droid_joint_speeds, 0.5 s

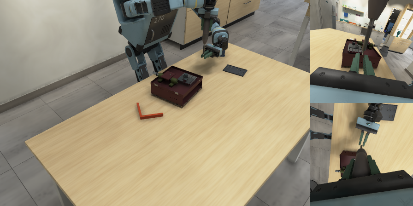R joints 128 14 -92 90 108 -93 137, 461 -12 1117, 0 0 -100, 87 49 0, 36. L joints 55 32 -55 91 -51 47 -86, 462 0 924, -1 -100 -9, -100 1 1, 13. Torso joints 459. Base. Camera 1332 -1324 1768, -55 55 -62, 71 70 0

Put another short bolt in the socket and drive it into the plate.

[0.04, -0.01, 0.04, -0.05, 0.03, -0.05, -0.02, 1.00, 0.00, 0.00, 0.00, 0.00, 0.00, 0.00, 0.00, 0.89, 0.000, 0.000, 0.000, 0.000]
